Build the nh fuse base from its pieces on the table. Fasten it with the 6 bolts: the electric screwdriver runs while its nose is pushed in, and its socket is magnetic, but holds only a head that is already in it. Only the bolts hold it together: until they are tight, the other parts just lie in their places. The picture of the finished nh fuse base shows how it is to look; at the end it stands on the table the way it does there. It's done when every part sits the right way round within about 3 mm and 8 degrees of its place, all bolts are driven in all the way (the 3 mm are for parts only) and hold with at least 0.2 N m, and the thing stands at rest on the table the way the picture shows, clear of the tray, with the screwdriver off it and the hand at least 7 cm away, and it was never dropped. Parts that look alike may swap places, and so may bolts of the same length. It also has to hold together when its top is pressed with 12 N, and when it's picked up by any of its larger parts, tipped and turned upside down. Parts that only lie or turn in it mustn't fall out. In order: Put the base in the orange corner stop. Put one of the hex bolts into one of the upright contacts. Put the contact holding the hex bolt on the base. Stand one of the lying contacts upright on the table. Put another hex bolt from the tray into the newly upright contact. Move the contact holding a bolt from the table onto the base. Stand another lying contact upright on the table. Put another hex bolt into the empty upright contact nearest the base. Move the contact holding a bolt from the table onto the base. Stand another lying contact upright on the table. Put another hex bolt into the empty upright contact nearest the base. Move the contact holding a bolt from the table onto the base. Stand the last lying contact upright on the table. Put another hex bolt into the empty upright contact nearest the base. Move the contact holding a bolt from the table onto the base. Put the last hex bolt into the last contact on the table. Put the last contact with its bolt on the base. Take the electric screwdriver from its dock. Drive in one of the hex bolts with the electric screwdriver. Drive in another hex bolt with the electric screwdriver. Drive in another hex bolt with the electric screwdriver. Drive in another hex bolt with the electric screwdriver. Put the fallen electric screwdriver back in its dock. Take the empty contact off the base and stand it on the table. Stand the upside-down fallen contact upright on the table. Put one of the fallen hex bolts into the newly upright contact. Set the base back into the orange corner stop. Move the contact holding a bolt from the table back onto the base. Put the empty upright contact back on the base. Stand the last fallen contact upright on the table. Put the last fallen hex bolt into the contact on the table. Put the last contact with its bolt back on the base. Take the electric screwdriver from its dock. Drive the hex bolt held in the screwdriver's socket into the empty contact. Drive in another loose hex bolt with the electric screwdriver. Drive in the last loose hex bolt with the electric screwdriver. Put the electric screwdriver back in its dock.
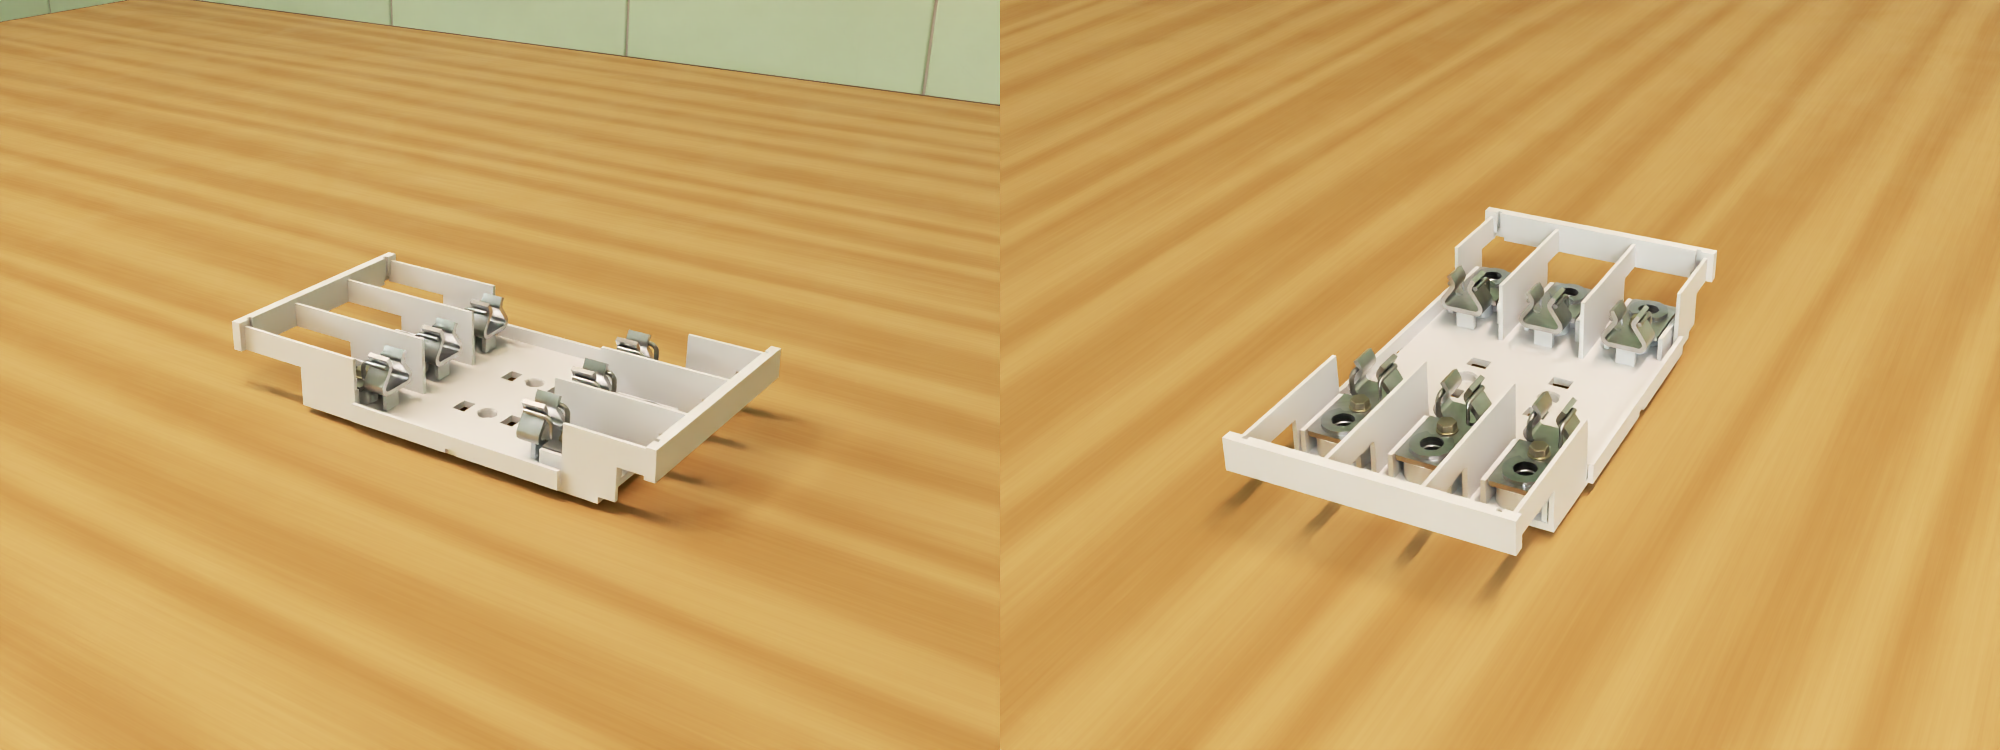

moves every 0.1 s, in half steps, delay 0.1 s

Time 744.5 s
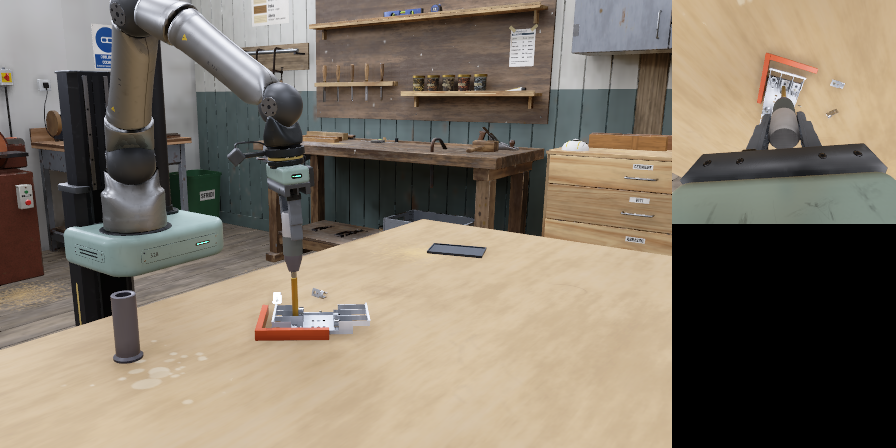C513 R482564512508600502462501593036e407461547

hold
hold
hold
hold
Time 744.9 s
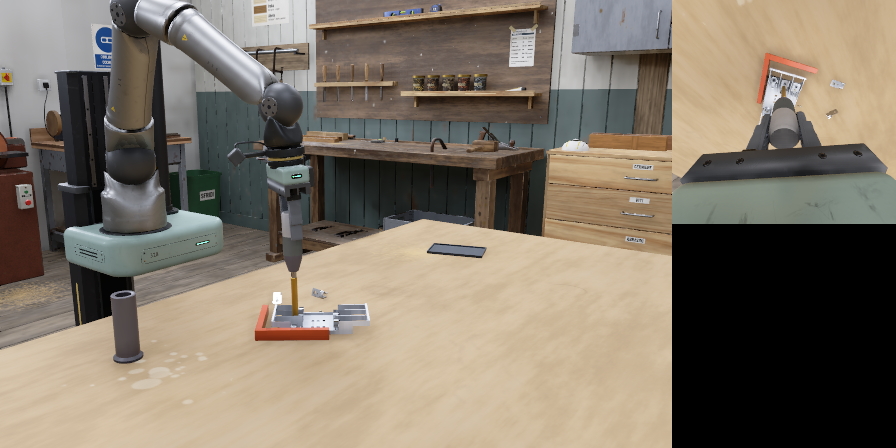C513 R481564512508600502462501593036e407461547

hold
hold
hold
hold
